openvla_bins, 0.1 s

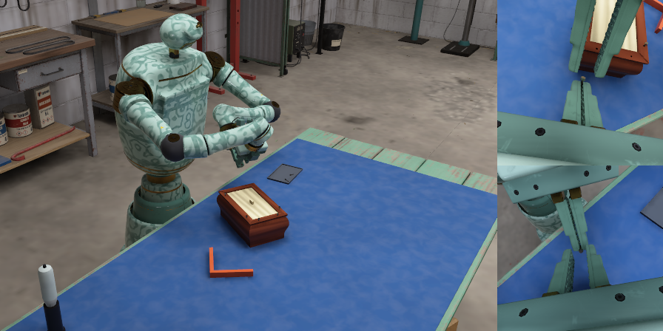R -20 -19 2074, -27 48 84, 90 -18 40, 18. L -33 -6 2110, 30 92 -26, -90 18 -41, 2. Base. Camera 1087, 2 -89 -45

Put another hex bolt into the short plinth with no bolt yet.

128 129 129 128 128 128 42 128 128 128 128 128 128 0 128 128 128
